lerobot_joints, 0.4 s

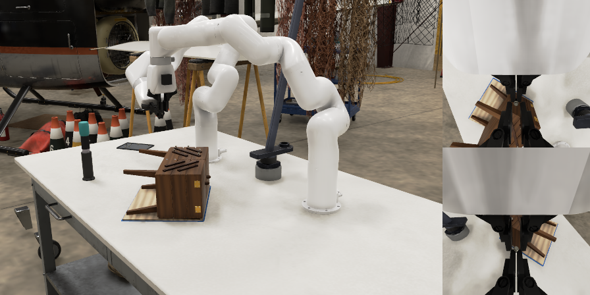R joints -10 -34 -23 157 43 86 53, 311 -271 252, 8 88 -47, 100 -9 0, 2. L joints 70 30 -6 67 3 83 149, 314 -234 284, 0 0 -100, -100 9 0, 12. Camera 1191 1366 635, -56 -78 -27, -81 58 -2
{"right_j1.pos": -9.8, "right_j2.pos": -33.7, "right_j3.pos": -22.9, "right_j4.pos": 156.6, "right_j5.pos": 43.3, "right_j6.pos": 86.0, "right_j7.pos": 52.9, "right_grip.pos": 2, "left_j1.pos": 69.7, "left_j2.pos": 30.3, "left_j3.pos": -6.2, "left_j4.pos": 66.6, "left_j5.pos": 3.2, "left_j6.pos": 83.2, "left_j7.pos": 149.1, "left_grip.pos": 14}

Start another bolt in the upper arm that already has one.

{"right_j1.pos": -9.8, "right_j2.pos": -33.7, "right_j3.pos": -22.9, "right_j4.pos": 156.6, "right_j5.pos": 43.3, "right_j6.pos": 86.0, "right_j7.pos": 52.9, "right_grip.pos": 0, "left_j1.pos": 69.8, "left_j2.pos": 30.2, "left_j3.pos": -6.2, "left_j4.pos": 67.3, "left_j5.pos": 3.2, "left_j6.pos": 82.6, "left_j7.pos": 149.2, "left_grip.pos": 0}
